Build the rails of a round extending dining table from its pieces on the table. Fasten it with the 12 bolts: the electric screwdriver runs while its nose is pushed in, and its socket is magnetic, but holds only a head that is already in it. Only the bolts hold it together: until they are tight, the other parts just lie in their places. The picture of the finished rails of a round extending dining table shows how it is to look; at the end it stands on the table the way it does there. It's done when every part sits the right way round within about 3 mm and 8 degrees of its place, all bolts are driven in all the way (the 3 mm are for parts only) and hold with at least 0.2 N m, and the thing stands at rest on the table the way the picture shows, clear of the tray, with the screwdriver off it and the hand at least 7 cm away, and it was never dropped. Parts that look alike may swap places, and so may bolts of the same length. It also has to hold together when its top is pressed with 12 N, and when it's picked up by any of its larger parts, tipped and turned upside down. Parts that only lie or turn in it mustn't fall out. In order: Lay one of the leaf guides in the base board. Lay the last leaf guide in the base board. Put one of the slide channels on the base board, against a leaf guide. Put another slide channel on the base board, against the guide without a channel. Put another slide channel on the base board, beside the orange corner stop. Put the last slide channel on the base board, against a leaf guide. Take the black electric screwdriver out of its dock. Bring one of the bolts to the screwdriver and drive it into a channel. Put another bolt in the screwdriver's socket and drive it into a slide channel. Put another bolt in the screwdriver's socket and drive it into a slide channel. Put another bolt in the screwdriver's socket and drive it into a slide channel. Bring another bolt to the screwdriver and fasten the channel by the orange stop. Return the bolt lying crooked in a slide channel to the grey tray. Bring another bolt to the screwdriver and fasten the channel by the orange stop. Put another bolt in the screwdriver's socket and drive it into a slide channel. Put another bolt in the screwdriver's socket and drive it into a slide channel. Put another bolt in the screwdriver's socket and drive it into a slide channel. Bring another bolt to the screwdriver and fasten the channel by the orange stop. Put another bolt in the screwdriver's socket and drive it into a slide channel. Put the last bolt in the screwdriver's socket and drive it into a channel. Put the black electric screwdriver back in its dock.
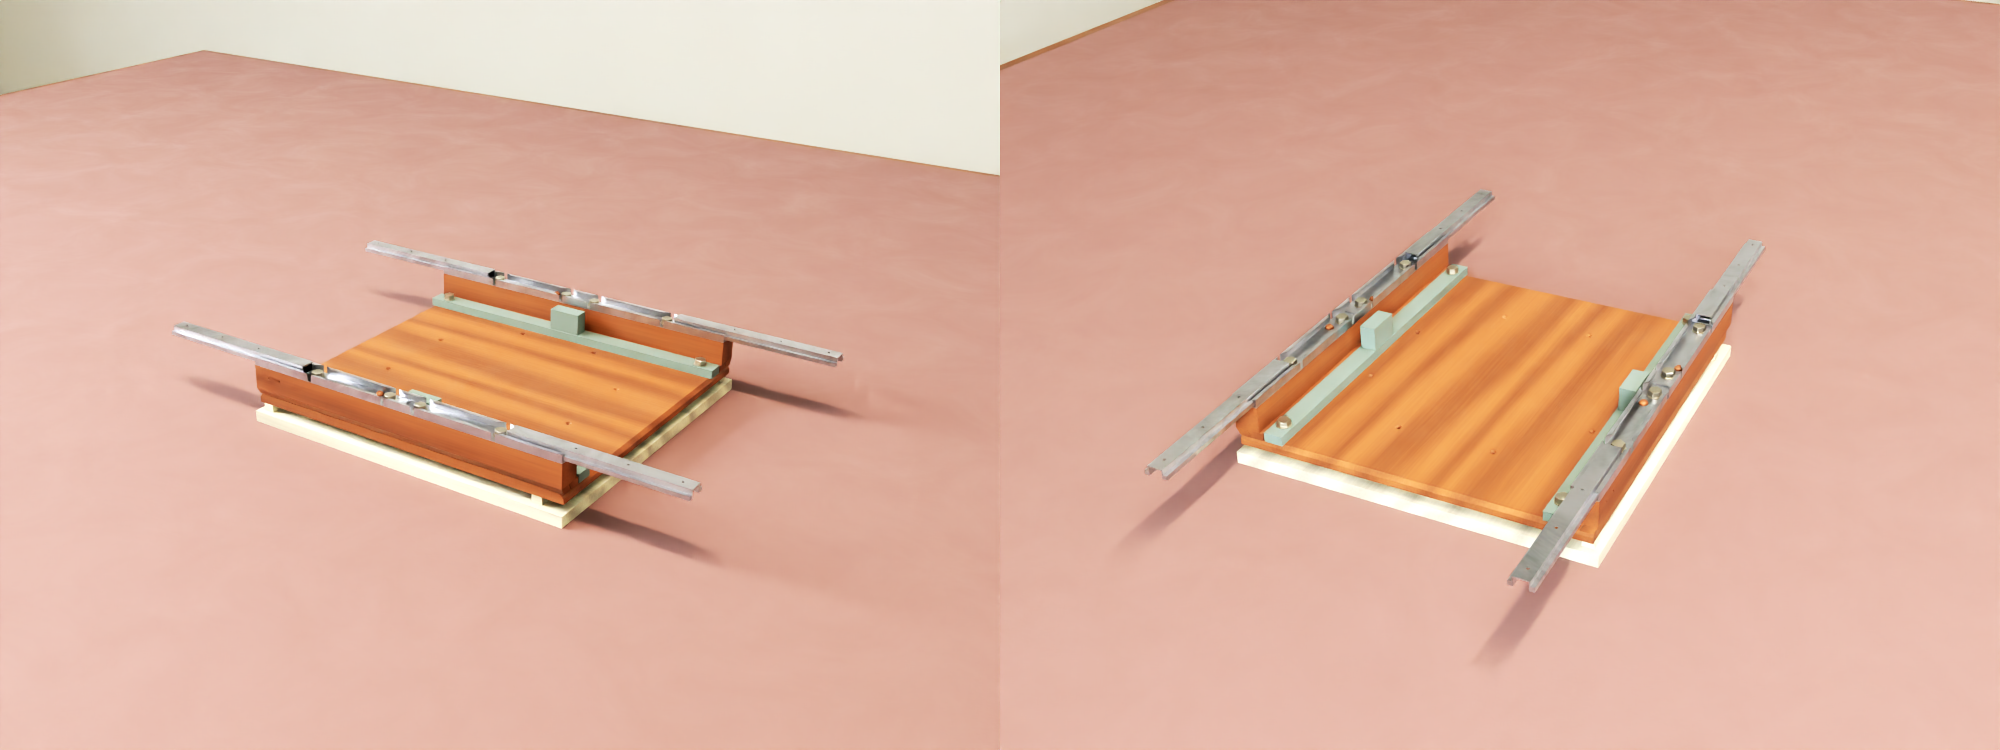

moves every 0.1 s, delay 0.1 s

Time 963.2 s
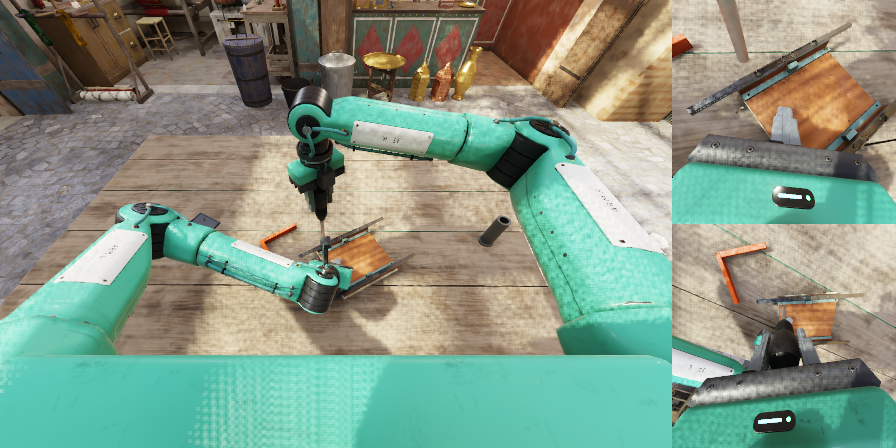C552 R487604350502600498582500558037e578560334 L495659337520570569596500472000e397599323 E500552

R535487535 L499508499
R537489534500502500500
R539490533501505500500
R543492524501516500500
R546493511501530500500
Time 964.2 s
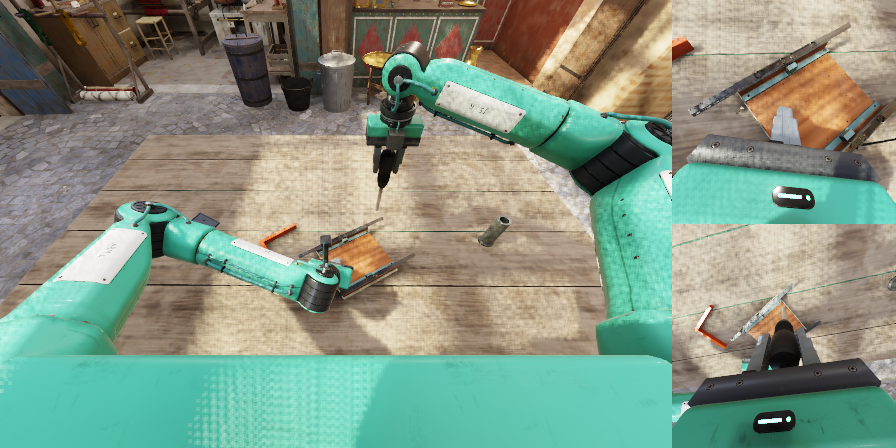C552 R528597364499600499598500480037e610558319 L495655337520570569596500472000e396596323 E500552

R520499489499526500500 L490482502485491495500
R511499494499515500500 L485492503478485494500
R503499497 L481498504473480494500
R499499498500501499500 L480501504471477495500
L479500504471476497500
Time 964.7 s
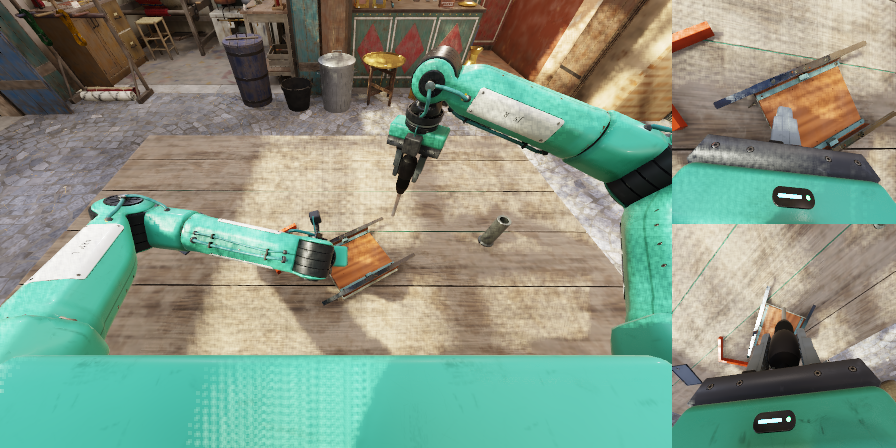C552 R535597361499600498586500450037e615559316 L490649338514586549599487494000e390593322 E500552

L480500503473476499500
R500498499 L482499503475477501500
L486499502479480502500
L489499501485485503500
L493500500491491503500
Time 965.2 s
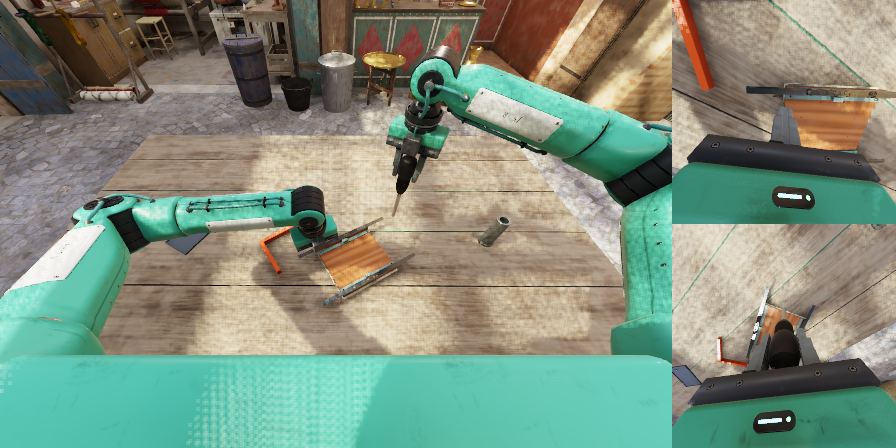C552 R535597360499600498586500450037e615559316 L480649341503600508592494540000e387592320 E500552

hold
hold
hold
hold
hold
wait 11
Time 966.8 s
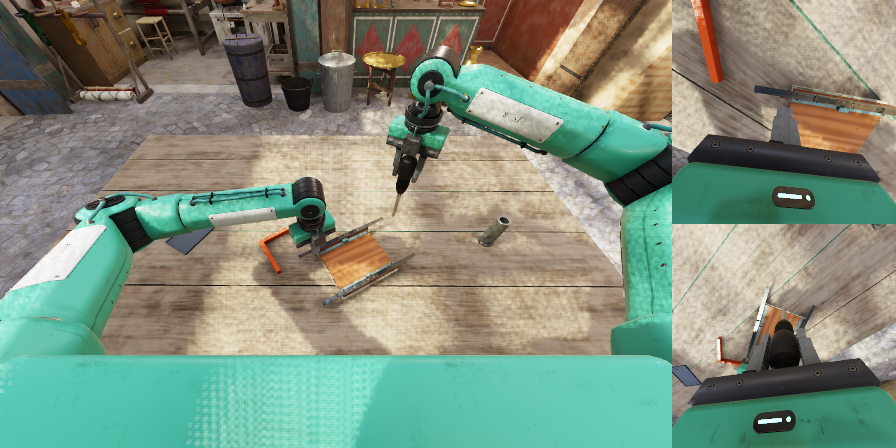C552 R535597360499600498586500450037e615559316 L478649341500600500588500547000e388592321 E500552

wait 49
L500500498
L500507498
L500513497
L499516498
L500515499
L500514499
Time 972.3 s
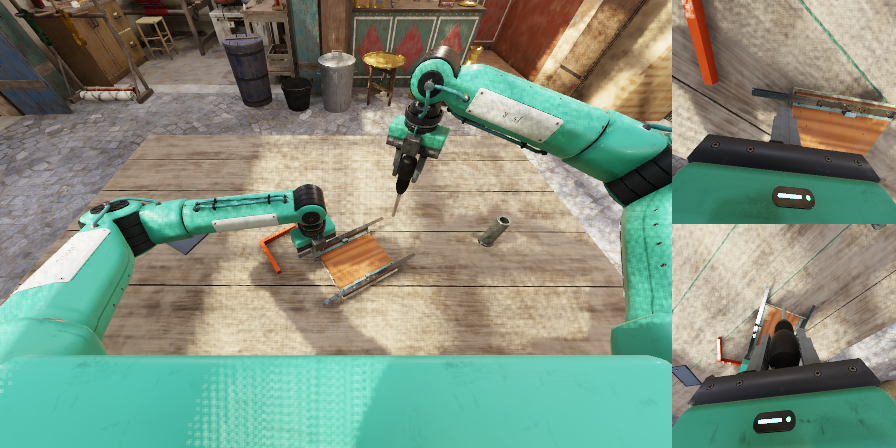C552 R535597360499600498586500450037e615559316 L478655340500600500588500547000e388595320 E500552

L501514499
L500512499
L499509499
L499506498
L500504498
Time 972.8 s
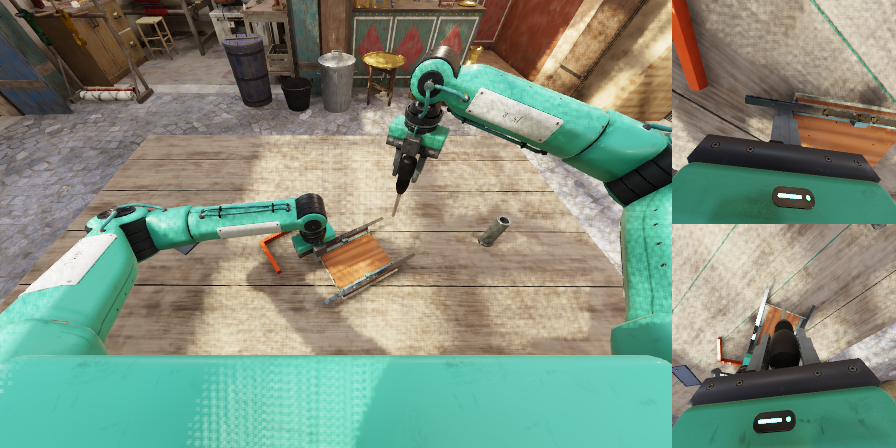C552 R535597360499600498586500450037e615559316 L479661340500600500588500547000e389598319 E500552

L500503499
L499503499
hold
L499501499
hold
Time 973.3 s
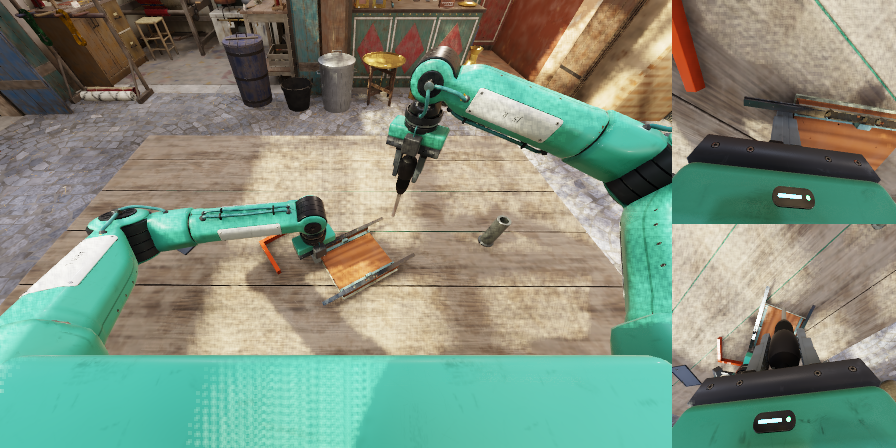C552 R535597360499600498586500450037e615559316 L479663340500600500588500547000e388599318 E500552

hold
hold
hold
hold
L498501497
L496501493
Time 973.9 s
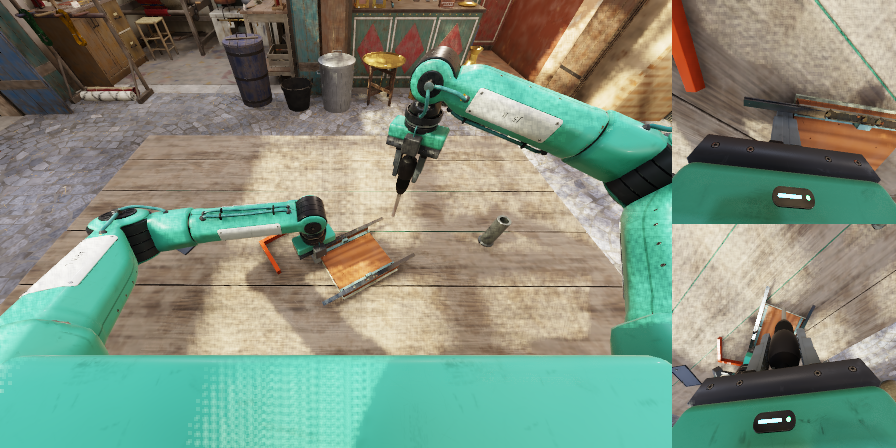C552 R535597361499600498586500450037e615559316 L479663340500600500588500547000e388599318 E500552

L494501491
L493501490
L493500491
L495498491
L495499491
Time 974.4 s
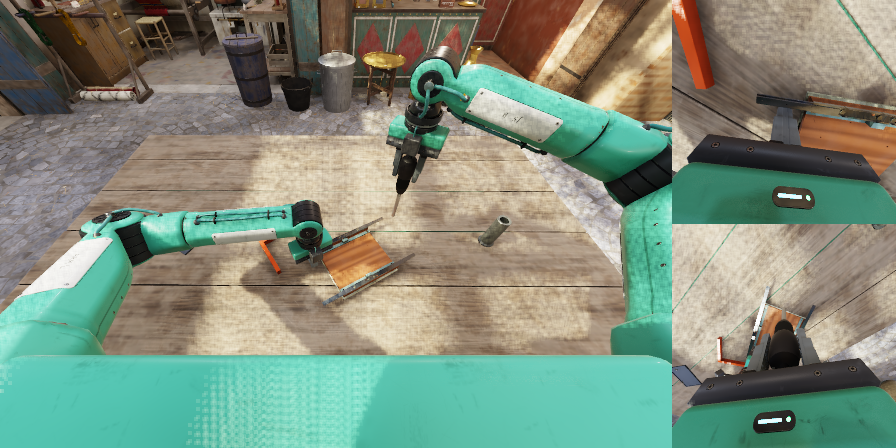C552 R535597360499600498586500450037e615559316 L476663337500600500588500547000e386599317 E500552

L494500491
L494500492
L495499492
L496496493500501500500
L497492496500503500500
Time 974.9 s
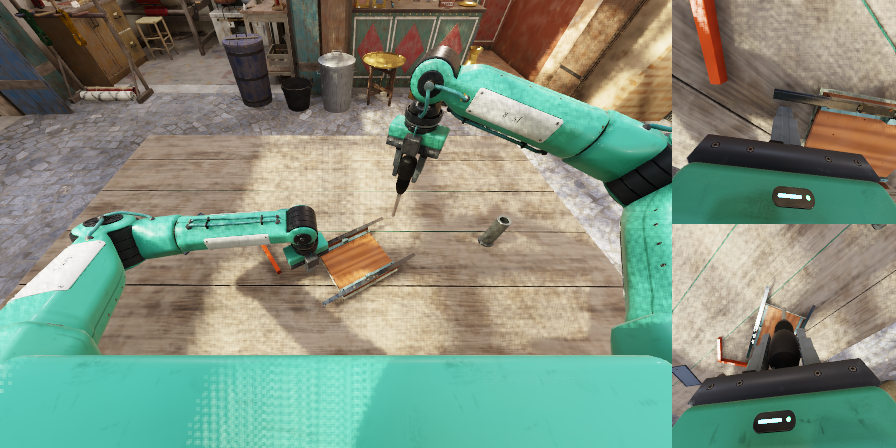C552 R535597360499600498586500450037e615559316 L473663333500600500588500547000e383599315 E500552

L498491499500510500500
L498493499500520500514
L498495498500531500507
L497496496500540500500
L496495496500545500495
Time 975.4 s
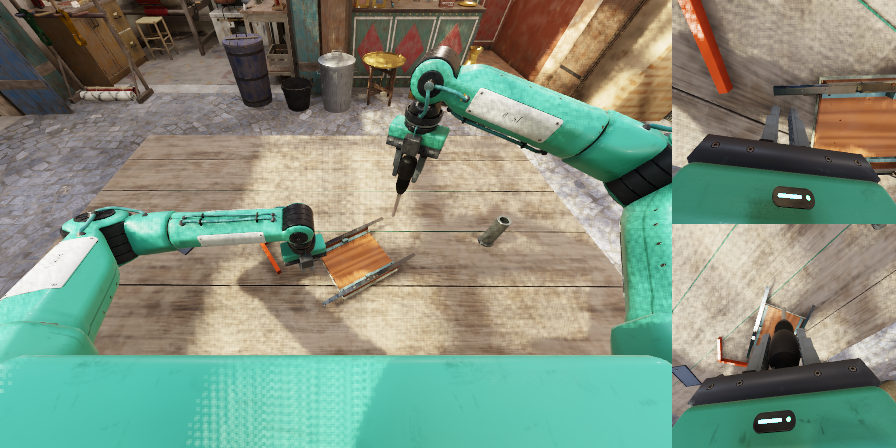C552 R535597360499600498586500450037e615559316 L472660332500600500598500521013e381595316 E500552

L495494496500546500505e497481507
L496494497500545500500
L496496497500542500500
L496497497500535500500
L497498498500525500500
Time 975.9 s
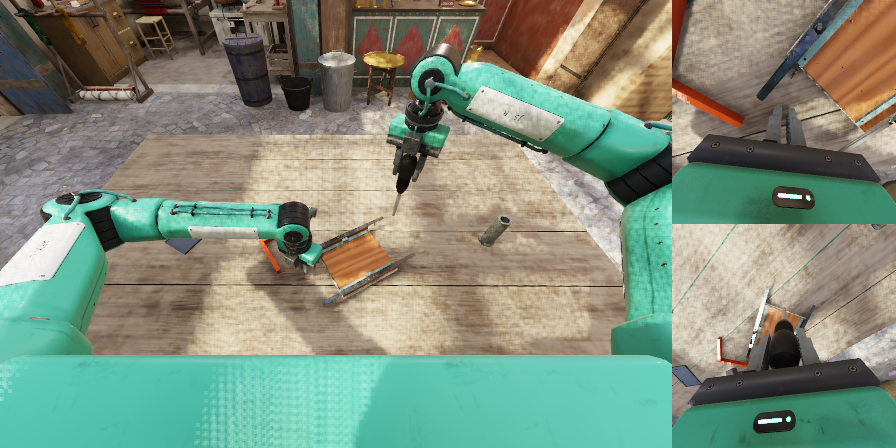C552 R535596360499600498586500450037e615558316 L470657330500600500579500438008e379585318 E500552

L499498499500514500500
L499498499500506500500
hold
hold
hold
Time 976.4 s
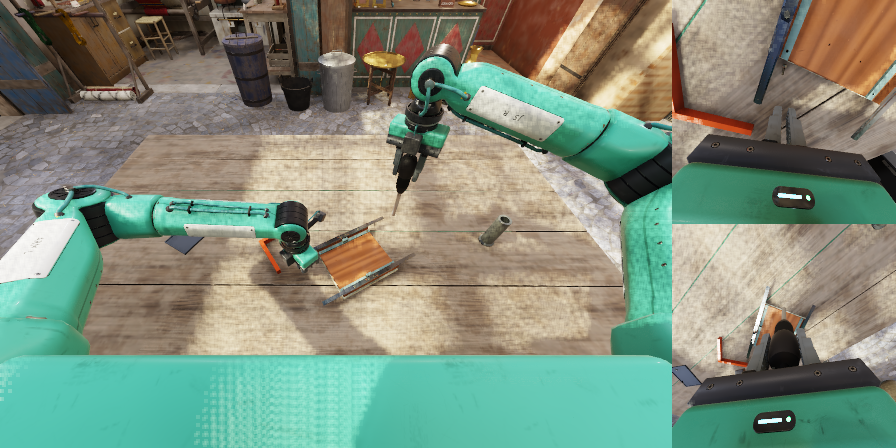C552 R535596360499600498586500450037e615558316 L469656330500600500566500425008e379584319 E500552

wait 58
L501499500
L505499505500504500500
L510499511500508500500
L512499514500509501500
L511499513500508500500
L506499510500506500500
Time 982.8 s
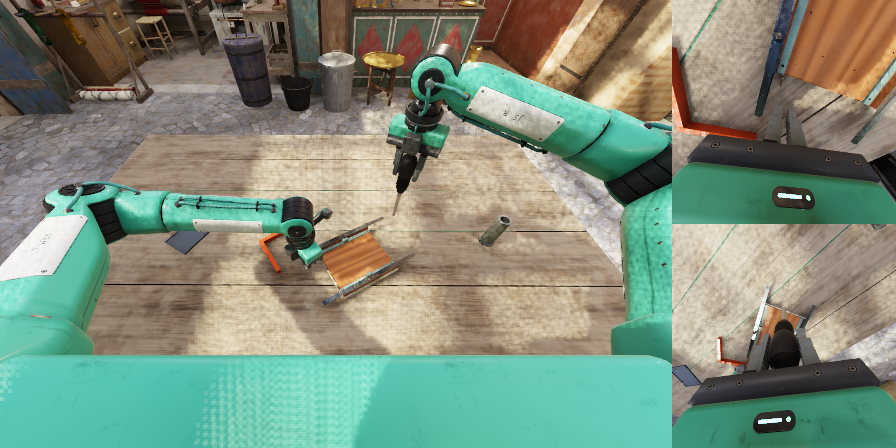C552 R535596360499600498586500450037e615558316 L473657334500600500559500420008e383584321 E500552

L502499507
L499499504
L497499504
L497500503
L497500503
